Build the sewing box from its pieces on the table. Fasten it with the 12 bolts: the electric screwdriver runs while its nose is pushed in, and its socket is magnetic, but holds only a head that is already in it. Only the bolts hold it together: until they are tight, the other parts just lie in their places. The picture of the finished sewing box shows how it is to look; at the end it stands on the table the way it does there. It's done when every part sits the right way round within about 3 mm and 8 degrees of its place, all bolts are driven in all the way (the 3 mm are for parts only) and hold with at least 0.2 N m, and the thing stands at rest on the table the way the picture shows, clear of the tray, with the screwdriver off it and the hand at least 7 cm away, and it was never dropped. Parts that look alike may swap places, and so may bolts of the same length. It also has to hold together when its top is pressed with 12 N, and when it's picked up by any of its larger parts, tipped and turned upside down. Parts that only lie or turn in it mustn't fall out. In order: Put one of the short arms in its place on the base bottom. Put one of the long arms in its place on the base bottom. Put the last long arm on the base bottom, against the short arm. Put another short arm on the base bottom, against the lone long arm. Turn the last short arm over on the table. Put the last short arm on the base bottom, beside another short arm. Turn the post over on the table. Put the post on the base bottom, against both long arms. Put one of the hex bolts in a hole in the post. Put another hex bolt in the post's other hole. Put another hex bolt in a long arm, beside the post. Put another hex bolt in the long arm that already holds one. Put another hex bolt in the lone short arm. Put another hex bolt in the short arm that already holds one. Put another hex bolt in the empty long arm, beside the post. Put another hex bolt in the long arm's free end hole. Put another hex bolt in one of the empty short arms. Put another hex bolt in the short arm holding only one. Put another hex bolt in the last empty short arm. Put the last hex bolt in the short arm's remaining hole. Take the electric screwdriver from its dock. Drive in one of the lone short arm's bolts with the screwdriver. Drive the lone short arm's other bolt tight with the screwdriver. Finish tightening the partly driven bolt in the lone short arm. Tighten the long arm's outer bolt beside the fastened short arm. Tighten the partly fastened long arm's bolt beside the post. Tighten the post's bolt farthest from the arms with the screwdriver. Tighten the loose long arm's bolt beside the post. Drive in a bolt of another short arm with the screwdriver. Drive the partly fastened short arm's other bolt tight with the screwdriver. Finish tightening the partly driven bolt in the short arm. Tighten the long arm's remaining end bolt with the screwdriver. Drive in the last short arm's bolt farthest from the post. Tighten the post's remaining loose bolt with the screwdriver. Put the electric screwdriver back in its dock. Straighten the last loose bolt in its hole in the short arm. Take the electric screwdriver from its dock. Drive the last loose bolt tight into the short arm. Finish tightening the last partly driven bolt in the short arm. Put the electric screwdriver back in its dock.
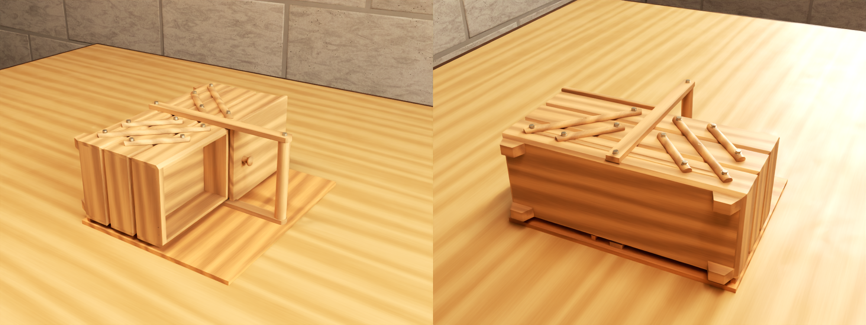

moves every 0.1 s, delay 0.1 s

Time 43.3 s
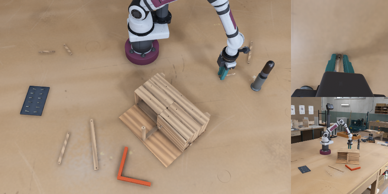C560 R591771432500600500474500597018

R500502500500500500495
hold
R500502500500500499496
hold
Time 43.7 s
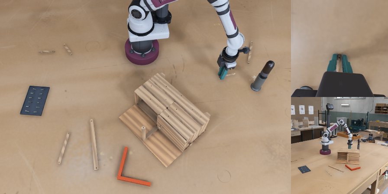C560 R591771432500600500474500597010

R500502500500500500497
hold
hold
hold
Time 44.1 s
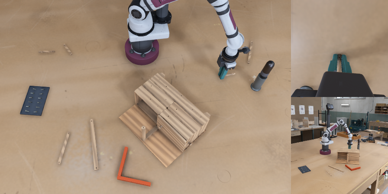C560 R591771432500600500474500597010

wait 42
R500501500
R500496500
R499489500
R497478496500501500500
R493469492500502500500
R488461485500503500500
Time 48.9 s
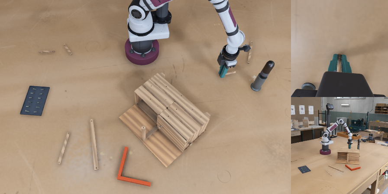C560 R590764431500600500475500597010

R483457479500504501500
R479457476500505501500
R476459474500505501500
R471464470500505501500
